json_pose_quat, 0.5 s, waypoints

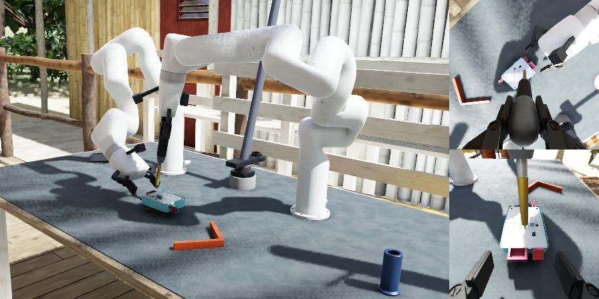R 395 -87 66, -3 86 -51, 100 3 0, 89. L 386 -2 265, 5 -15 -99, -63 -77 9, 35. Camera 1287 1016 518, -74 -64 -22, -66 75 4
{"right": {"position": [0.395, -0.087, 0.066], "rotation": [0.357, -0.603, -0.624, -0.346], "gripper": 0.089}, "left": {"position": [0.386, -0.002, 0.265], "rotation": [0.063, 0.941, -0.331, 0.046], "gripper": 0.035}}

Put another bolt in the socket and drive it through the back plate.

{"right": {"rotation": [0.356, -0.603, -0.625, -0.345]}, "left": {"position": [0.372, -0.002, 0.260], "rotation": [-0.003, 0.990, -0.141, -0.002], "gripper": 0.000}}
